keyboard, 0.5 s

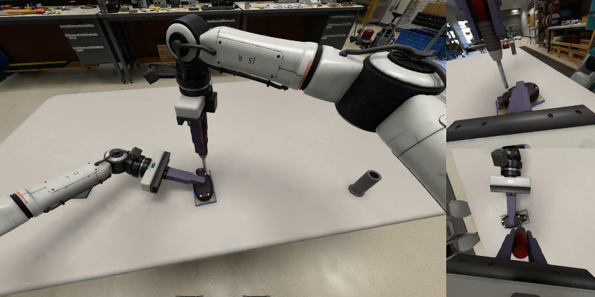R -61 343 334, -1 100 0, 18 0 98, 30. L -73 477 297, 95 30 -8, -9 0 -100, 0. Base. Head 0 47. Camera 534, 0 73 68, 100 0 0

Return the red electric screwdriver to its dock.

R> d50 r33 s3 x30 L> a2 r3
